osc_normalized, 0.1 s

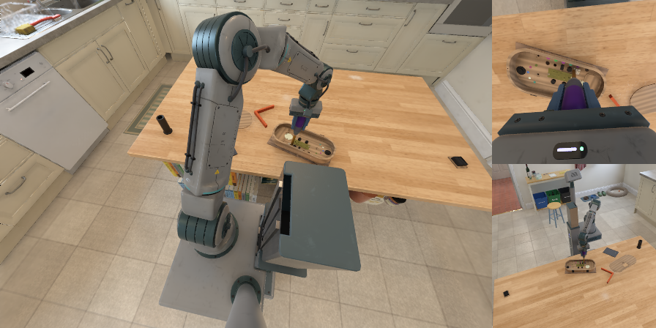R -199 -459 154, 0 0 -100, 100 1 0, 34. Base. Head -80 58. Camera -64 83 668, 9 -52 -85, -99 -17 0

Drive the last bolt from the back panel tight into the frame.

[0.000, 0.000, 0.000, 0.000, 0.000, 0.000, 0.56, 0.000, 0.000, 0.000, 0.000, 0.000]
